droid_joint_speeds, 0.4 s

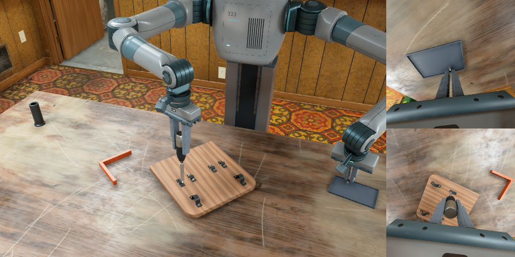R joints 92 19 -93 78 -87 88 82, 688 -70 188, -1 0 -100, -38 -92 1, 31. L joints 79 61 -103 97 89 -91 -163, 467 472 26, -39 13 -91, -32 -95 1, 7. Torso joints 692. Base. Camera 1486 259 857, -77 -28 -57, -33 94 -1

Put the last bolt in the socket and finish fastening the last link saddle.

[-0.02, 0.00, -0.01, 0.00, -0.02, -0.02, 0.00, 0.83, -0.01, -0.01, 0.00, -0.01, -0.01, 0.01, 0.00, 0.93, 0.000, 0.000, 0.000, 0.000]
